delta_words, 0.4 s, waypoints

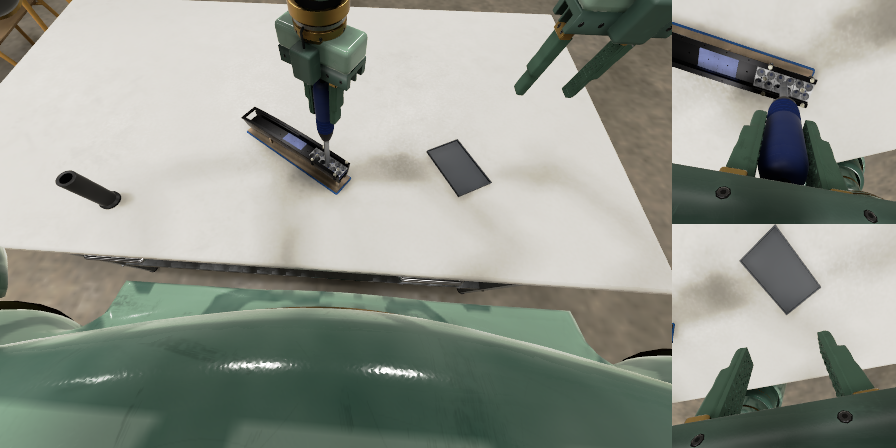R 307 228 304, -1 100 0, 100 1 -6, 60. L -19 285 320, 0 100 1, 83 0 -56, 32. Base. Camera 486, 0 93 36, 100 0 0

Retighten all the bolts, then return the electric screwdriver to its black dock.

R right 0 L left 1 up 10 away 3 tipaway 0 close 32
